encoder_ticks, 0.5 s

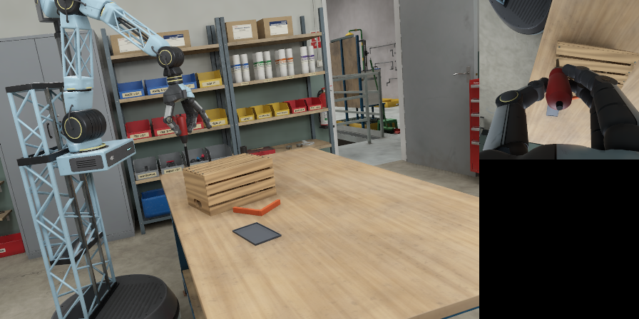R joints 17 5 4 127 1 48 -54, 512 -104 1089, 2 2 -100, 77 64 3, 26, tips 0 -28 175, 30 14 178, 0 22 178, -30 95 176. Torso joints 506. Base. Camera 860 -1593 1250, -10 97 -20, 99 7 -13
2246,2104,2091,3488,2063,2589,1434,26,0,-28,175,30,14,178,0,22,178,-30,95,176,506,0,0,2048

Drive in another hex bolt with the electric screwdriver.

2245,2107,2092,3489,2065,2588,1435,11,0,-6,167,30,-4,170,0,5,171,-30,96,176,506,0,0,2048
